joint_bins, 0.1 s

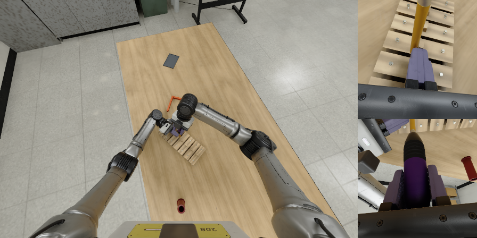R joints 43 17 -62 98 69 -100 103, 409 -3 986, -31 20 -93, -56 -83 1, 32. L joints 26 3 -28 50 76 -96 67, 422 19 822, -53 -73 -43, -81 59 -1, 0. Torso joints 490. Base. Head 0 69. Camera 216 0 1614, 37 0 -93, 0 -100 0

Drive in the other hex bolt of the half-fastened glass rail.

127 124 127 128 128 127 132 1 128 128 128 128 128 128 128 0 128 128 128 128 128 128
